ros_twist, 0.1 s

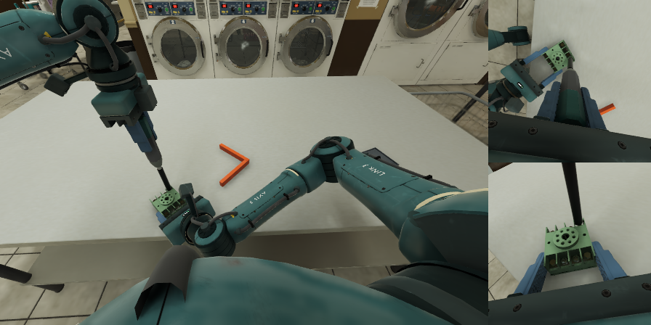R 408 78 19, 77 44 -46, 49 -87 -1, 65. L 464 80 204, -1 -2 -100, 97 -25 0, 29. Base. Head -17 46. Camera 106 -24 457, 66 -21 -72, -30 -95 0

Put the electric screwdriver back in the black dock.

right_twist: {linear: {x: 0.000, y: 0.000, z: 0.000}, angular: {x: 0.00, y: 0.00, z: 0.00}}
right_gripper: {position: 0.055}
left_twist: {linear: {x: -0.002, y: 0.001, z: 0.015}, angular: {x: 0.00, y: 0.00, z: 0.00}}
left_gripper: {position: 0.000}
cmd_vel: {linear: {x: 0.000, y: 0.000}, angular: {z: 0.00}}
head: {pan: 0.00, tilt: 0.00}
